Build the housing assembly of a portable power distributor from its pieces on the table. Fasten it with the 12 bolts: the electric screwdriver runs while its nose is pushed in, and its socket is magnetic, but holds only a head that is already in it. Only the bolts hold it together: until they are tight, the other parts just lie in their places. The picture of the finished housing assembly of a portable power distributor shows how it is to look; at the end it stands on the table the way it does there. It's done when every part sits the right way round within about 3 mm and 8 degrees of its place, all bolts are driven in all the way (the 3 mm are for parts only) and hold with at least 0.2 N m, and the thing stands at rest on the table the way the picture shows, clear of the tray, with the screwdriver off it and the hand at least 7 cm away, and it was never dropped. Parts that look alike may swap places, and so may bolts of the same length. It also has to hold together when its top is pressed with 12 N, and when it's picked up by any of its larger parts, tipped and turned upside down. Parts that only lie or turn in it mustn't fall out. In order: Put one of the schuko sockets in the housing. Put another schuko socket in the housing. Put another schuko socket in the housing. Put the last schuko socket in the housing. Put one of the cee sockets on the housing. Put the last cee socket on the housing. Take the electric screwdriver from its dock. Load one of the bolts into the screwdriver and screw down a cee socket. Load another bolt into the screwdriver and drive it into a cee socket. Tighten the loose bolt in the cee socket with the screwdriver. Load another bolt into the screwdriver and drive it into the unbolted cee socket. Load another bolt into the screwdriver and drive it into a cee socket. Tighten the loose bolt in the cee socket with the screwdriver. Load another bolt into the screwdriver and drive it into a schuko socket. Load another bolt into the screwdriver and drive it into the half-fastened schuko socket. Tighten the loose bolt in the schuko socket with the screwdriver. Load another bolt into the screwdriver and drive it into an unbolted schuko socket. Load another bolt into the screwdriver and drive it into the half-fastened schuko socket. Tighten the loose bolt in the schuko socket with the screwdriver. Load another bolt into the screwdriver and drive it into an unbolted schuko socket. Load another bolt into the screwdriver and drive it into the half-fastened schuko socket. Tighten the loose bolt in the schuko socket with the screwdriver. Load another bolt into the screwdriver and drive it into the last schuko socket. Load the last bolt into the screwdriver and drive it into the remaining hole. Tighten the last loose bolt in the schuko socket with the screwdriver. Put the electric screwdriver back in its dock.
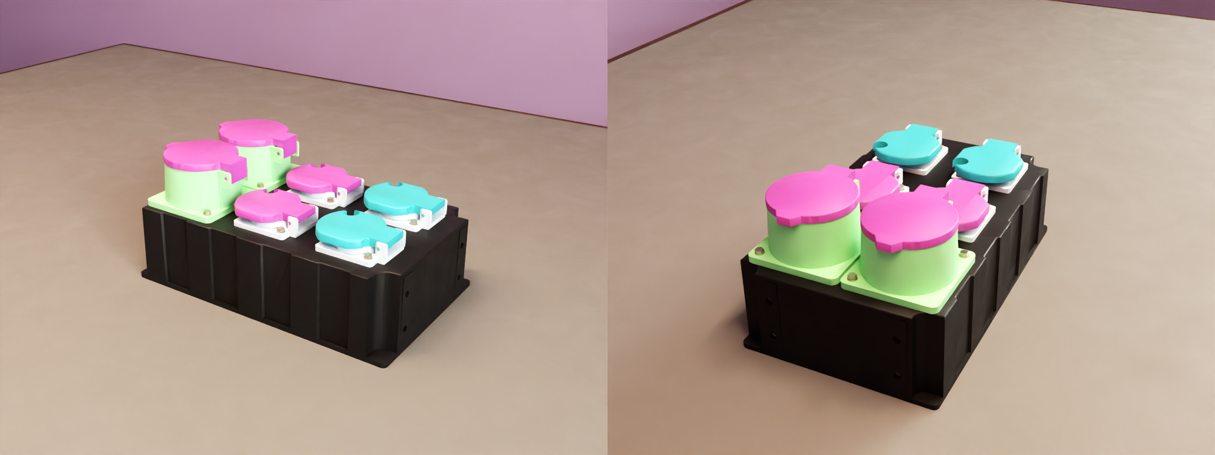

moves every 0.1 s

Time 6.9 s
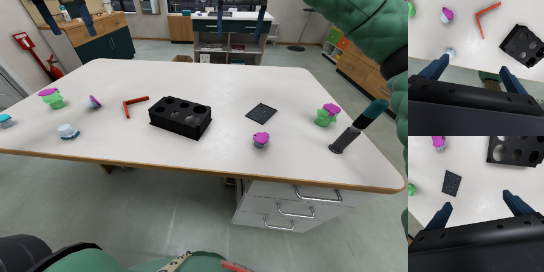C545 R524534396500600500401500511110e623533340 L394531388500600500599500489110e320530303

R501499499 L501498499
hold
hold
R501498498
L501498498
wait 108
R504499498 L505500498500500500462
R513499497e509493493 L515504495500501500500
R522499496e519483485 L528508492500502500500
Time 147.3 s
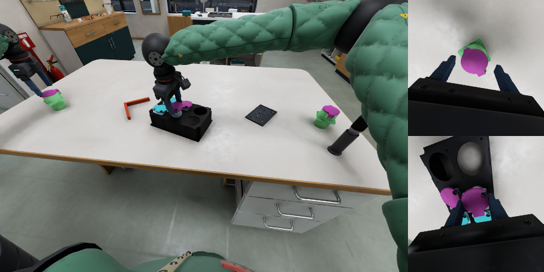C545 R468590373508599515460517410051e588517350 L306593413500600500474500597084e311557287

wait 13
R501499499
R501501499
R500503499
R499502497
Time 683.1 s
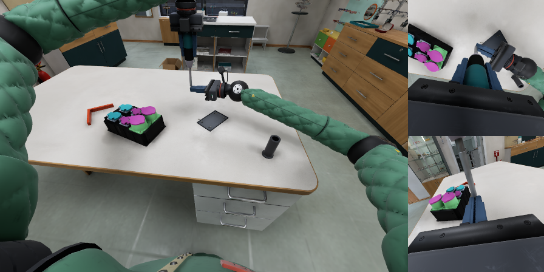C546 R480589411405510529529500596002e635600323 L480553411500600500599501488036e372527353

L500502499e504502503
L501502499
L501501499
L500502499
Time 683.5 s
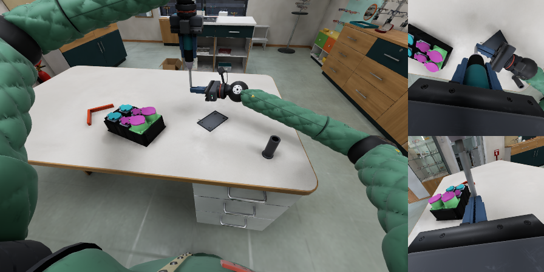C546 R480590411405511529529500596002e635599323 L480554411499600500599501488036e371527353

hold
hold
R500495498 L501501498
L501500498
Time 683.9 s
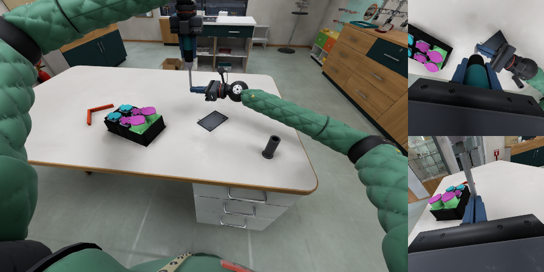C546 R480590411405511529529500596002e635599323 L480555411500600500599500488036e371527353

L501497499
L501496499
hold
hold
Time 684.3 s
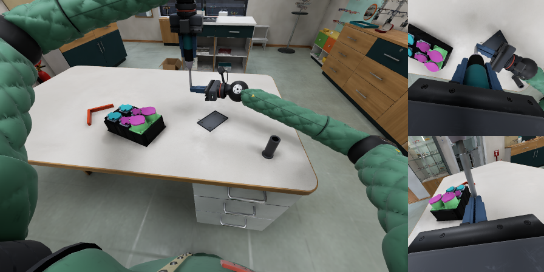C546 R480589411405510529529500596002e635599323 L480554411499600500599501488036e372526353

hold
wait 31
R500498499500500500514
R500498499500500500509
hold
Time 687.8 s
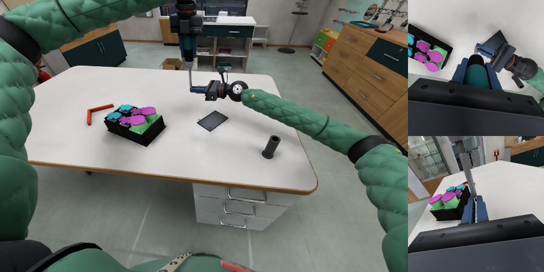C546 R480589411405511529529500596011e635599323 L480554411499600500599501488036e372527353

hold
R501498498501500500500 L499497498
R508500497501500497500 L490496496
R516502496501499493500 L478495493
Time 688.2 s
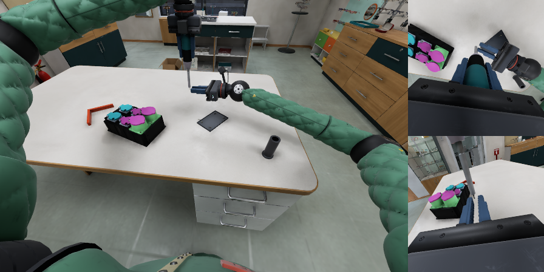C546 R482590410405513529529499596011e636598322 L477554410499600501599501488036e370527352

R520506497502498487500 L467498487
R519513498503498480500 L461502481e469508482
R519518503504497475500 L456505477
R518522505504495472500 L455505474
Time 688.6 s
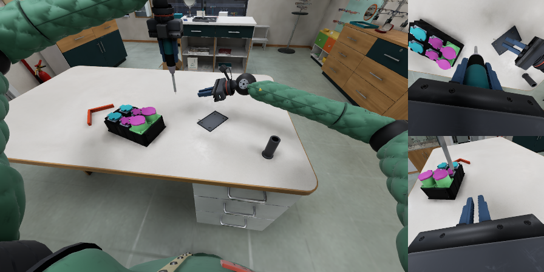C546 R489595411410535527524488596011e642583323 L463556403500600501599500488036e355530344

R518524507503494471500e492461516 L455507474
R517522506502493472500 L457508475
R519523506502492471500 L456508475
R519522505501491472500 L456507475e468511468
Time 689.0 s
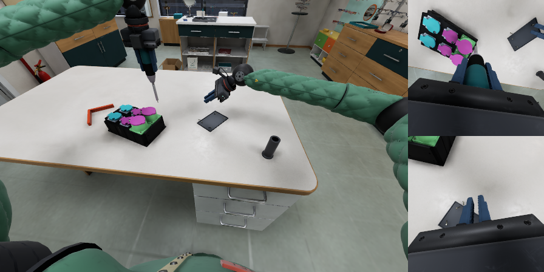C546 R498608414433572520504477597011e639567329 L441561392500600501599500488036e339535330

R520521506501490472500 L456506474
R519520505500489472500e473473521 L458505474
R520520505498489473500 L457506474e472511464
R520520505497488473500 L457507475
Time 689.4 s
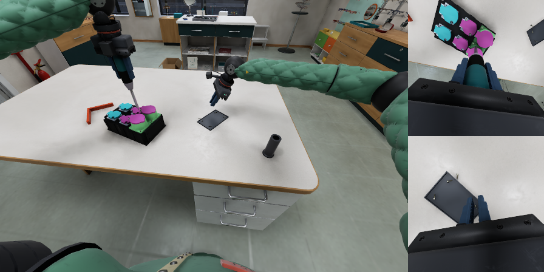C546 R507616417464593510479482596011e631554336 L422564381500600501599500488036e324540312

R518519503497488474500 L463506478
R516523501496488475500 L469511480
R511520500496490480500 L480511488
R507518499497493485500 L489513493
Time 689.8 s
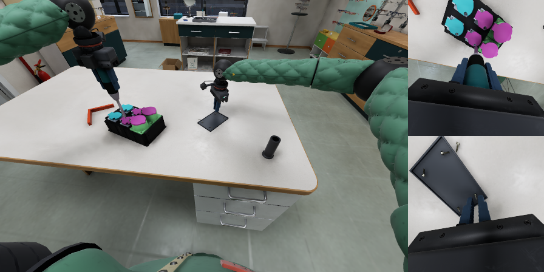C545 R512625418492600502462495592011e619547344 L411569375500600501599500488036e316544298

R504514499498496491500 L497510496
R501507499499498496500 L501505498
R501503498 L502501498
hold
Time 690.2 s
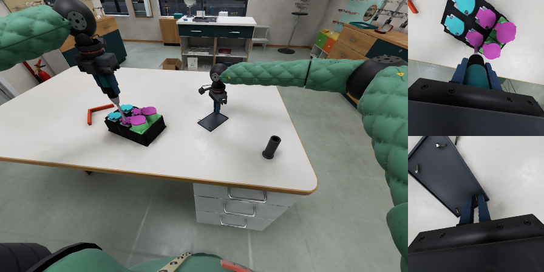C546 R513629418500600500458500591011e614547345 L410574374500600500599500488036e315545296

hold
hold
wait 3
L501497499
hold
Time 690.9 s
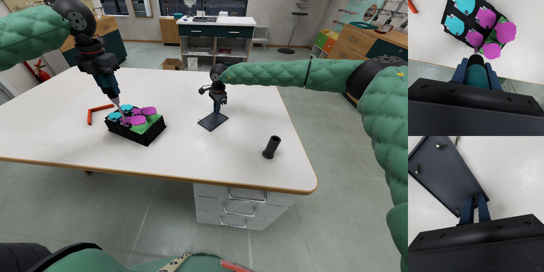C546 R513629418500600500458500591011e614547346 L410574374500600500599500488036e315545296

hold
hold
hold
hold
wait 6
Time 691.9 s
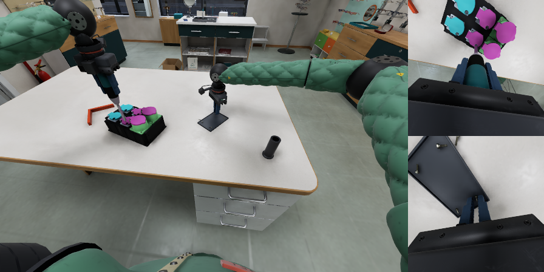C546 R513629418500600500458500591011e614547346 L410574374500600500599500488036e315545296

hold
hold
hold
hold
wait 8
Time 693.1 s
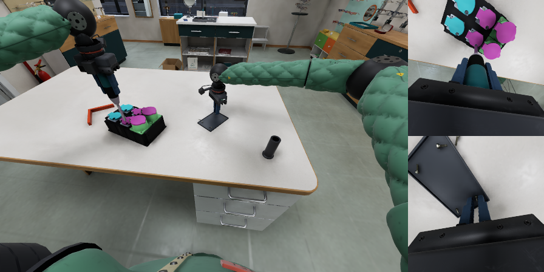C546 R513629418500600500458500591011e614547346 L410574374500600500599500488036e315545296

hold
hold
hold
hold
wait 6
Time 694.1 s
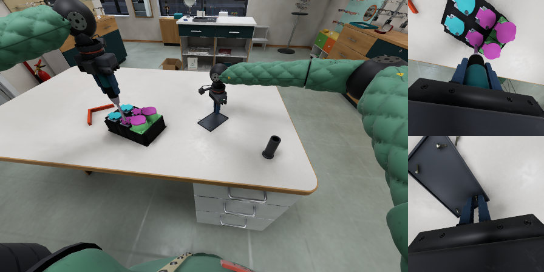C546 R513629418500600500458500591011e614547346 L410574374500600500599500488036e315545296

L501498499
L501502499
L501506499
L501507499
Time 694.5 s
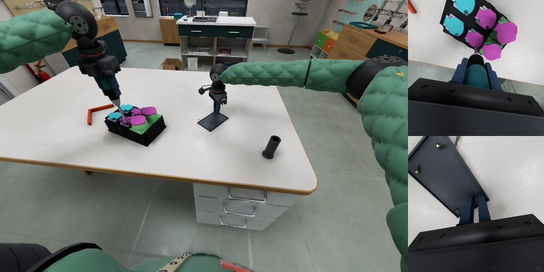C546 R513629418500600500458500591011e614547346 L410576374500600500599500488036e315546296

L501506498
L501503498
L501501499
L501500499
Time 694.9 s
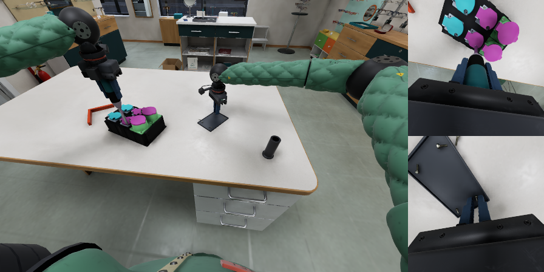C546 R513629418500600500458500591011e614547346 L410579374500600500599500488036e314547296

L501500499
hold
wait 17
L501498498
L501499498
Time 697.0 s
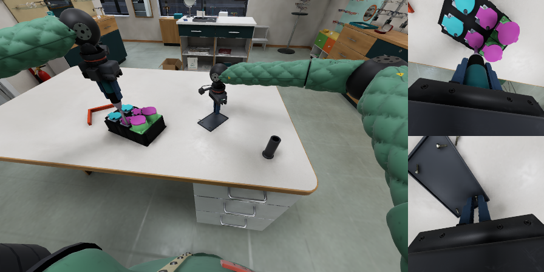C546 R513629418500600500458500591011e614547346 L410579374500600500599500488036e314547296

L501501499
L501502499
L501502499
L501503499
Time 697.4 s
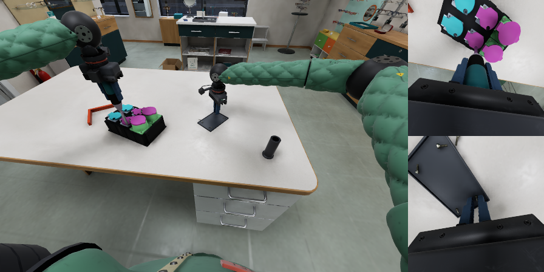C545 R513629418500600500458500591011e614547346 L410580374499600501599501488036e314547296

L501504499
L501502500
hold
L501501499
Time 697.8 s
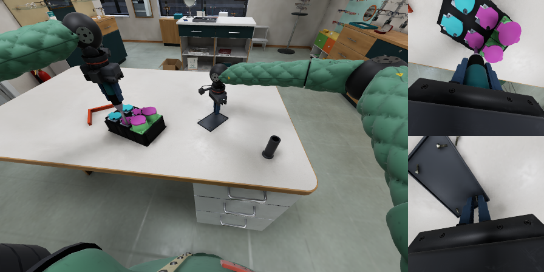C545 R513630418500600500458500591011e614547346 L410581375499600500599501488036e314547296

hold
L501501498
L501501498
hold
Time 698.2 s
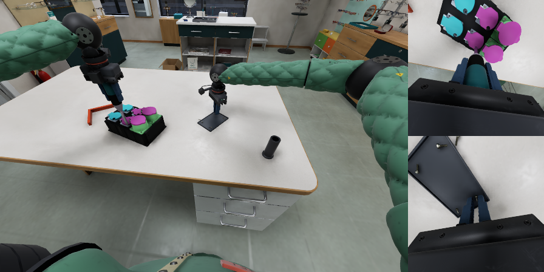C545 R513630418500600500458500591011e614547346 L410581375499600501599501488036e314547296

hold
L502501499
L502501500
L501501500
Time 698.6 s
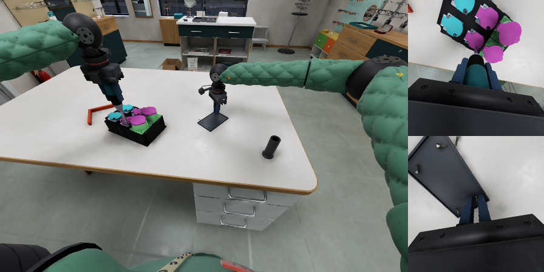C545 R513629418500600500458500591011e614547346 L410581375499600500599501488036e314547296

L501500499
L501498498
L501498498
hold
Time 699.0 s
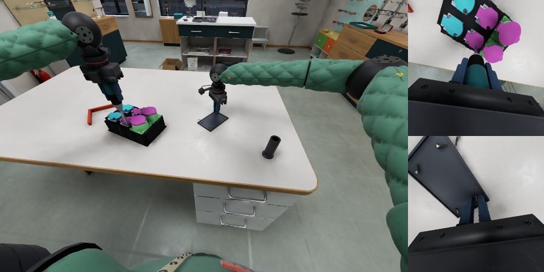C545 R513629418500600500458500591011e614547346 L410581374499600501599501488036e314547296

hold
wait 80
R501500500
R501502500
R501503499
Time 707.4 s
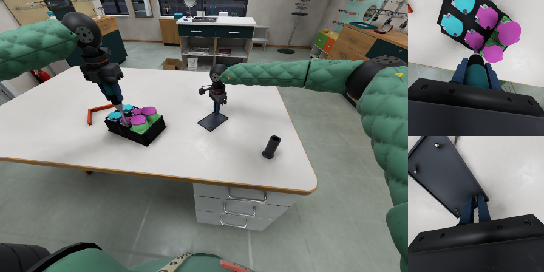C545 R513630418500600500458500591011e614548346 L410581374499600501599501488036e314547296

R501502499
R501501499
R501500499
R500500499500500500497
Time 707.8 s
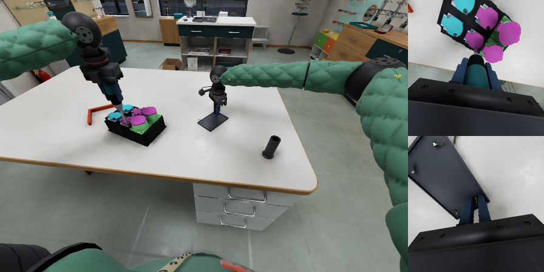C545 R513631418500600500458500591011e614548346 L410581374499600501599501488036e314547296

R500499500500500500504
hold
R501498499500500500504
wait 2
R500498498
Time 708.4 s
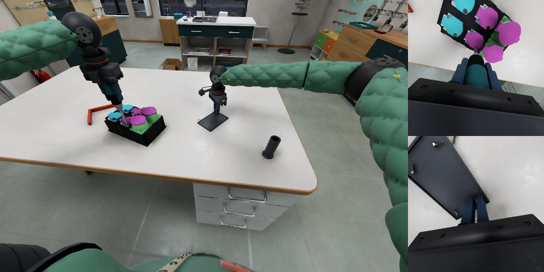C545 R513632418500600500458500591006e614548346 L410581374499600501599501488036e314547296

R499498496
R499498494
R499499493
R499499495500500500515
